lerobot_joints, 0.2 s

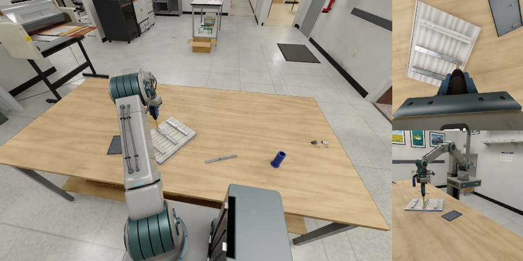R joints 64 53 -7 66 7 61 25, 312 -599 162, 0 1 -100, 99 -11 0, 29. Torso joints 533. Base. Head -80 47. Camera -63 72 784, 12 -67 -73, -98 -17 0
{"j1.pos": 63.7, "j2.pos": 53.4, "j3.pos": -7.0, "j4.pos": 65.8, "j5.pos": 6.7, "j6.pos": 61.4, "j7.pos": 25.4, "grip.pos": 27, "t1.pos": 533.0, "forward.pos": 0.0, "left.pos": 0.0, "turn_left.pos": 0.0, "pan.pos": -80.0, "tilt.pos": 46.8}

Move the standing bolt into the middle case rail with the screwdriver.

{"j1.pos": 63.6, "j2.pos": 53.6, "j3.pos": -7.1, "j4.pos": 65.9, "j5.pos": 6.6, "j6.pos": 60.9, "j7.pos": 25.5, "grip.pos": 18, "t1.pos": 533.0, "forward.pos": -0.1, "left.pos": 0.0, "turn_left.pos": 0.0, "pan.pos": -79.9, "tilt.pos": 46.8}
